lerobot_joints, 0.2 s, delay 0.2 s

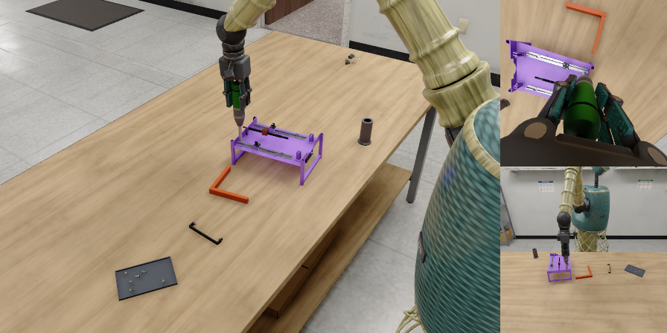R joints 146 16 -28 98 2 -45 -104, 664 -596 241, -3 -3 -100, 94 -33 -2, 35. Torso joints 606. Base. Camera 414 646 946, 14 -78 -61, -99 -15 -3
{"j1.pos": 145.7, "j2.pos": 15.7, "j3.pos": -28.1, "j4.pos": 98.4, "j5.pos": 1.9, "j6.pos": -45.3, "j7.pos": -104.2, "grip.pos": 31, "t1.pos": 606.5, "forward.pos": 0.0, "left.pos": 0.0, "turn_left.pos": 0.0}

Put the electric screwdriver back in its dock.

{"j1.pos": 150.2, "j2.pos": 26.1, "j3.pos": -19.1, "j4.pos": 98.4, "j5.pos": -18.8, "j6.pos": -46.6, "j7.pos": -87.8, "grip.pos": 0, "t1.pos": 606.6, "forward.pos": 0.1, "left.pos": 0.0, "turn_left.pos": 0.1}
